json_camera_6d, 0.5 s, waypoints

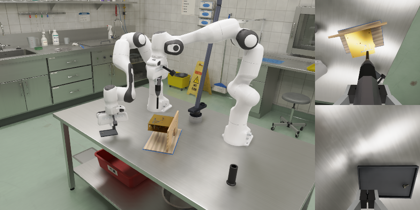R -296 149 1729, 3 94 35, -95 14 -29, 2. L 2 -139 1515, -3 92 38, -47 32 -82, 33. Camera 858, 3 -92 -39
{"right": {"position": [-0.296, 0.149, 1.729], "rotation": [0.319, 0.321, -0.892, -0.947, 0.142, -0.287], "gripper": 0.002}, "left": {"position": [0.002, -0.139, 1.515], "rotation": [0.884, 0.207, -0.419, -0.466, 0.324, -0.823], "gripper": 0.033}}

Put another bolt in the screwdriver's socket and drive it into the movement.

{"right": {"position": [-0.280, 0.117, 1.719], "rotation": [-0.124, 0.334, -0.934, -0.928, 0.294, 0.228], "gripper": 0.000}, "left": {"position": [-0.078, -0.170, 1.586], "rotation": [0.883, 0.208, -0.421, -0.468, 0.322, -0.823], "gripper": 0.000}}
